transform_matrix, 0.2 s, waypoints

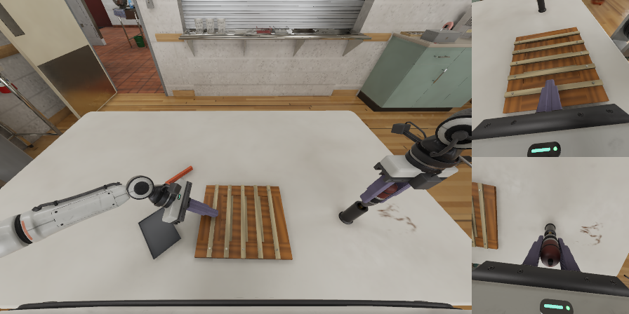R 373 -413 161, 0 0 -100, 0 -100 0, 37. L 378 80 33, 0 -72 -70, -100 1 -1, 0. Base. Head 0 48. Camera 148 -1 592, 67 0 -74, 0 -100 0
right matrix: 1.000 -0.001 0.002 0.373 -0.001 -1.000 0.000 -0.413 0.002 0.000 -1.000 0.161; gripper: 0.037
left matrix: -0.016 -1.000 -0.001 0.378 -0.697 0.012 -0.717 0.080 0.717 -0.011 -0.697 0.033; gripper: 0.000
base: 0.000 0.000 0.000
head: -0.001 0.838

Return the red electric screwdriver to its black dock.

right matrix: 1.000 -0.003 0.006 0.373 -0.003 -1.000 0.001 -0.413 0.006 -0.001 -1.000 0.147; gripper: 0.000
left matrix: -0.012 -1.000 -0.011 0.376 -0.716 0.016 -0.698 0.082 0.698 0.000 -0.716 0.027
base: -0.001 0.000 0.000
